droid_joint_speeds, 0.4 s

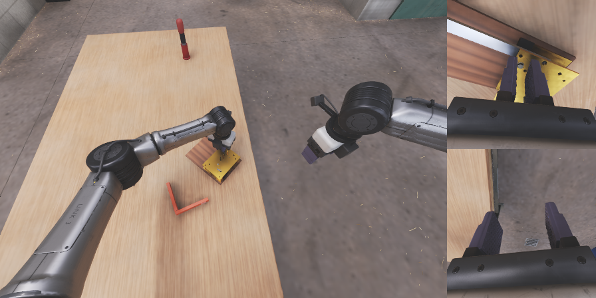R joints 104 55 -103 119 96 -84 -145, 450 -251 282, 0 0 -100, 46 -89 0, 60. L joints 68 12 -86 69 70 -82 -146, 579 21 64, 0 0 -100, -40 -91 0, 15. Torso joints 336. Base. Head 2 62. Camera 224 2 706, 47 2 -88, 3 -100 0

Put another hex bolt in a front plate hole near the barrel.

[0.00, 0.00, 0.00, 0.00, 0.00, 0.00, 0.00, 0.36, 0.09, 0.04, 0.06, 0.13, 0.05, -0.12, 0.06, 0.65, 0.000, 0.000, 0.000, 0.000, 0.00, 0.00]
